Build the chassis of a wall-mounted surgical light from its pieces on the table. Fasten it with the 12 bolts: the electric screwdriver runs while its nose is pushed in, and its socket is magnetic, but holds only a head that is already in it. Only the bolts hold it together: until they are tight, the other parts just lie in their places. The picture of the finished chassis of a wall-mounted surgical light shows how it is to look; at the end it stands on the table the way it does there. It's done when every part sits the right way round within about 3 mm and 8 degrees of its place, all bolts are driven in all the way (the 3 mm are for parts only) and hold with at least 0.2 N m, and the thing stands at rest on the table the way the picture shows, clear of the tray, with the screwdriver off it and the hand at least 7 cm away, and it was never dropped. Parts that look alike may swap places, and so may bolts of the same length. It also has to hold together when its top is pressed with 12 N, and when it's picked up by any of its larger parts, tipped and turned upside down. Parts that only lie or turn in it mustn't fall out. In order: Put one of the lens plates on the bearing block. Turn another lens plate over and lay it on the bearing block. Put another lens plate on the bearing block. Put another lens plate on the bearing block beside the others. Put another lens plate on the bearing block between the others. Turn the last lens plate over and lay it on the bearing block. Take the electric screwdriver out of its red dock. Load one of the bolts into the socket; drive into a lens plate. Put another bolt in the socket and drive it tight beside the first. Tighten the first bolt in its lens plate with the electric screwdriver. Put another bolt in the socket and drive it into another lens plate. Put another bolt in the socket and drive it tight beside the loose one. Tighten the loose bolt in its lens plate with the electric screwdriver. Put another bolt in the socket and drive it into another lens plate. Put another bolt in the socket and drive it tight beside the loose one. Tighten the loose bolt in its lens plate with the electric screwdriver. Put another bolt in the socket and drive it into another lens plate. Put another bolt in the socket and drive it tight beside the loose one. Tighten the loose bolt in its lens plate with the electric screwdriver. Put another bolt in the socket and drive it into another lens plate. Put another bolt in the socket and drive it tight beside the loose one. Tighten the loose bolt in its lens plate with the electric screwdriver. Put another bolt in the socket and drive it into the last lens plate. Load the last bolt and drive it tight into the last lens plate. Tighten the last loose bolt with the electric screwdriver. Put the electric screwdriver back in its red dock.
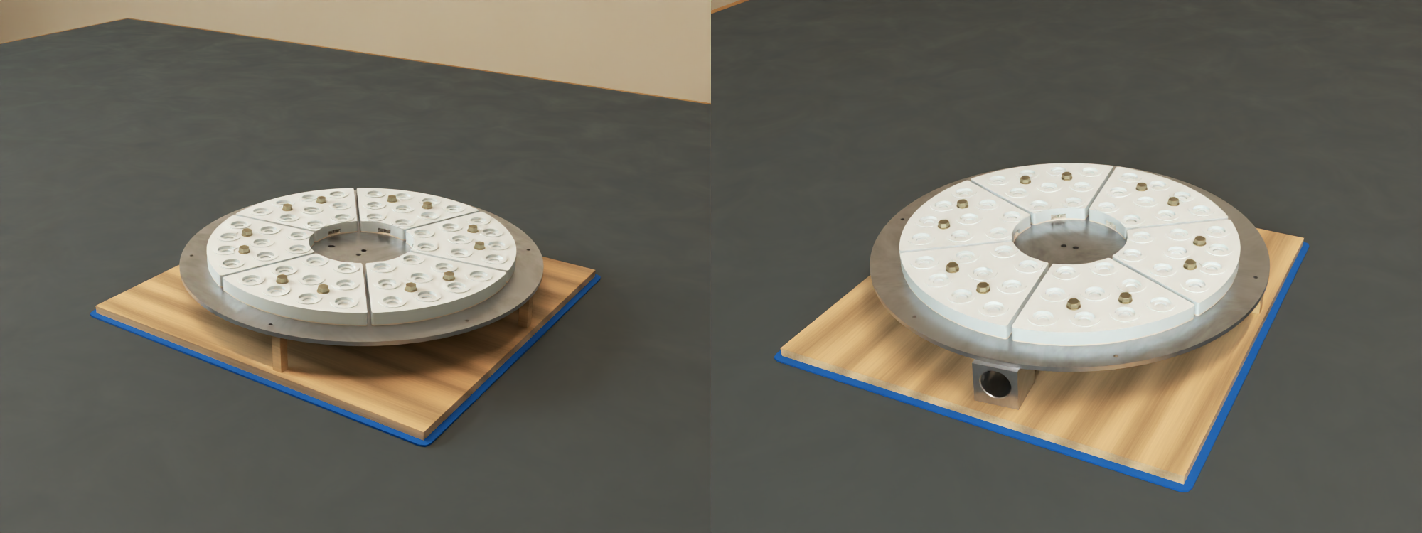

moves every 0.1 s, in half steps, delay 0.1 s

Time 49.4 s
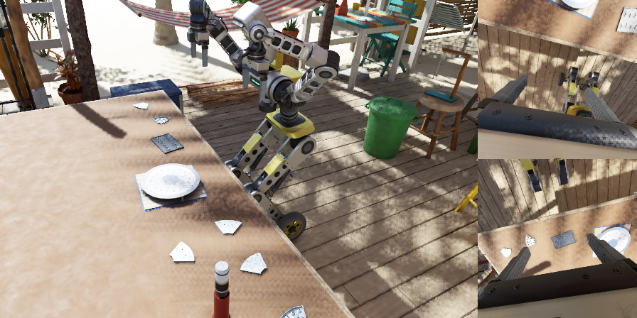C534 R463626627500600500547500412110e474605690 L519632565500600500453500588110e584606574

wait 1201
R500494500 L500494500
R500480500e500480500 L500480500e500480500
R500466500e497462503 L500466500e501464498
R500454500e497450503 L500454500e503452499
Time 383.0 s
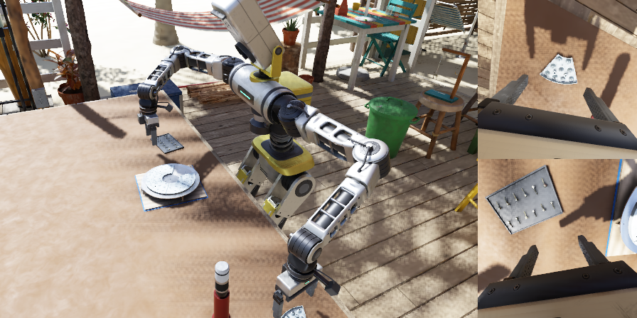C534 R415698585499600500547501412077e440629651 L545704396500600500421500438108e590622444

L499510497
L499520497
L499528497500502500500
L497532497
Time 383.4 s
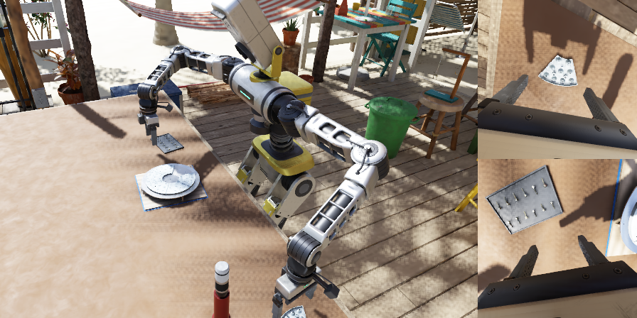C534 R415698585499600500547501412077e440629651 L544708395500600501421500439108e588623443

L497534497
L498530499
L500522500
L500512500
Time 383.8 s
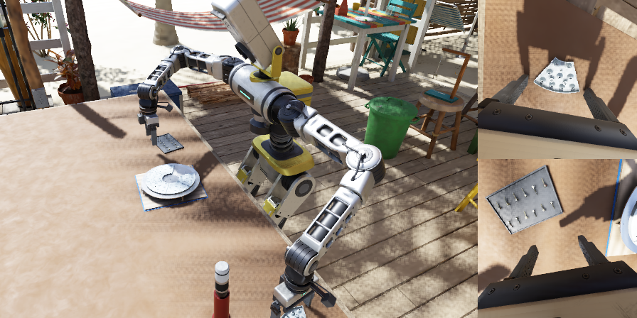C534 R415698585499600500547501412077e440629651 L544715395500600500421500439108e586625442

L500506500500502500500
hold
L500502500
L500500500500500500460
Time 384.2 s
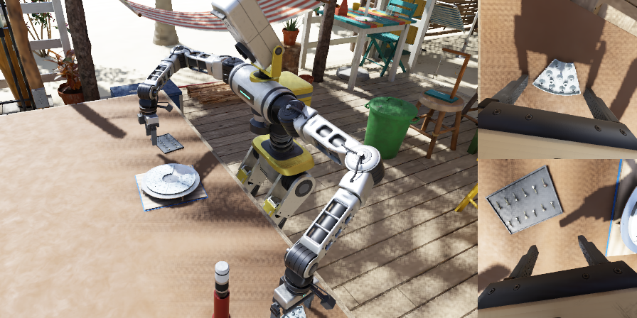C534 R415698585499600500547501412077e440629651 L544716395500600500420500440108e586625441

L500500500500500500460
L500500500500500500460
L500500500500500500490
L500500500500500500490
L500500500500500500490
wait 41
R501500498498502499505 L500498500
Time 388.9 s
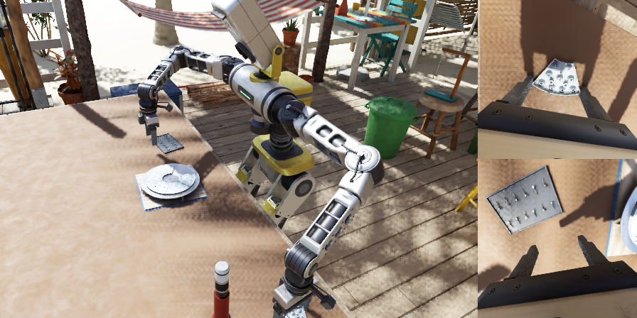C534 R415698585499600500547501412077e440629651 L544716395500600500420500440089e586625441

R502500494496506499500 L500494500
R504498489495510496497 L497488501
R505496481492516493500 L491482507504502501500
R509494471487524491500 L483478517507504505500
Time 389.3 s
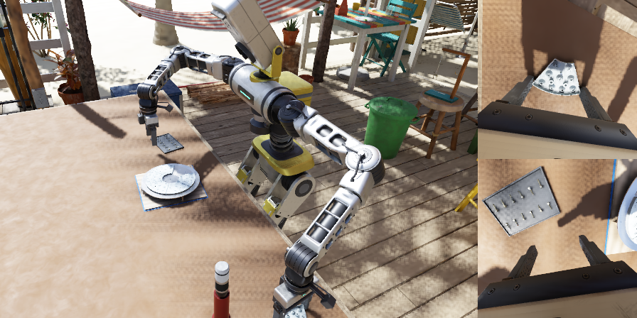C534 R416698583501600497541497409079e440630650 L544714395500600501420500440089e586625442

R512492464484532487500 L474474529512506507500
R514490458481538482500 L464470538516510508500
R514490452478542479500 L451470550520514514500
R518488449477546476500 L442470561525516518500
